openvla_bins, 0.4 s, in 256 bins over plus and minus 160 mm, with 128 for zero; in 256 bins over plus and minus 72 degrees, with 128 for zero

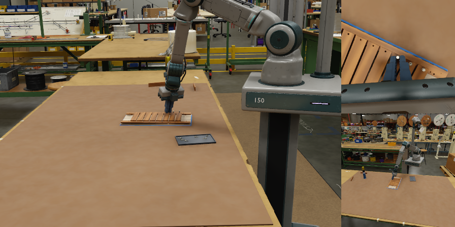R -11 -17 1864, -15 81 56, 90 -13 42, 6. Base. Camera 547, -2 -96 -28

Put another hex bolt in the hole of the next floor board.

128 128 128 128 128 128 49 128 128 128
